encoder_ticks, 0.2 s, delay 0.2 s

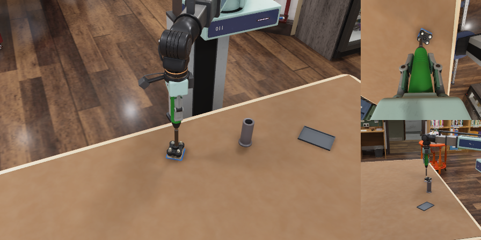R joints 41 91 79 80 1 -91 59, 517 -407 201, 0 1 -100, -98 17 1, 33. Torso joints 685. Base. Camera 1270 -720 879, -69 30 -66, 40 92 0
2517,3086,79,80,2054,1012,2717,33,685,0,0,2048

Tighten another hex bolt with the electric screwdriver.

2514,3089,82,82,2055,1009,2721,23,685,0,0,2048
